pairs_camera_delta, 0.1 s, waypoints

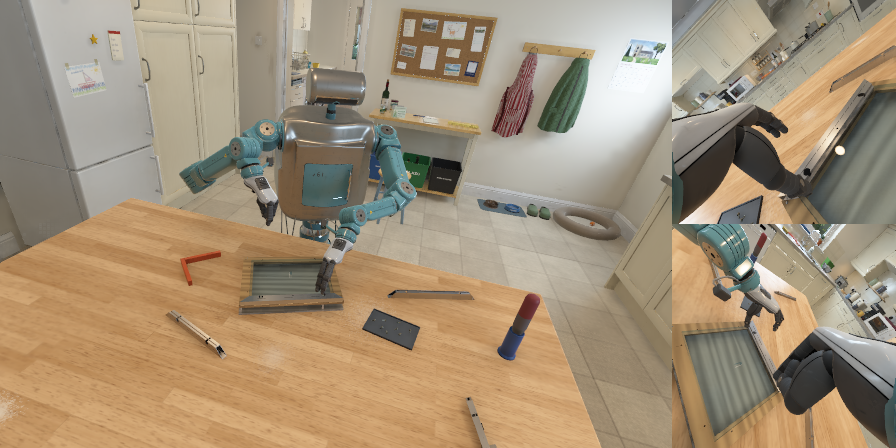R -206 -6 1038, -10 87 48, 63 42 -65, 0, tips 21 44 80, 17 48 124, 6 44 74. L -33 173 1016, -27 94 20, 19 -15 97, 81, tips 15 2 124, 23 -92 126, 7 -96 125. Base. Camera 1501, 10 -87 -48

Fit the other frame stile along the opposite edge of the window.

R: position x=+1 y=+0 z=+0 thumb thumb_x=+0 thumb_y=+0 thumb_z=+1 index index_x=+0 index_y=-1 index_z=+0 middle middle_x=+0 middle_y=+0 middle_z=+0 | L: position x=+79 y=+5 z=+22 rotation rx=+4.0 ry=-2.3 rz=-3.1 grip=-35 thumb thumb_x=+0 thumb_y=-22 thumb_z=+0 index index_x=+0 index_y=+15 index_z=-1 middle middle_x=+0 middle_y=+19 middle_z=+0 | base forward=+0 left=-1 turn_left=+0.0
